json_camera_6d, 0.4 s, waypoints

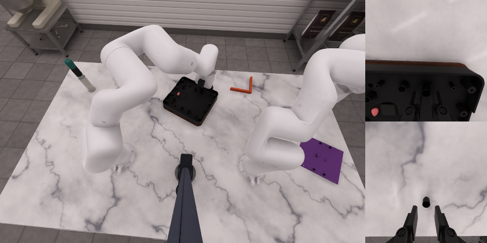R 781 -109 863, 0 44 90, 9 -89 44, 32. L 120 -193 904, 0 44 90, 87 44 -22, 15. Camera 787, 0 -44 -90
{"right": {"position": [0.781, -0.109, 0.863], "rotation": [-0.996, -0.077, 0.037, 0.085, -0.895, 0.438], "gripper": 0.032}, "left": {"position": [0.120, -0.193, 0.904], "rotation": [0.491, -0.782, 0.383, 0.871, 0.440, -0.218], "gripper": 0.015}}

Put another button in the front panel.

{"right": {"position": [0.781, -0.109, 0.862], "rotation": [-0.996, -0.079, 0.030, 0.084, -0.897, 0.434], "gripper": 0.032}, "left": {"position": [0.120, -0.192, 0.905], "rotation": [0.489, -0.784, 0.382, 0.872, 0.439, -0.217], "gripper": 0.000}}
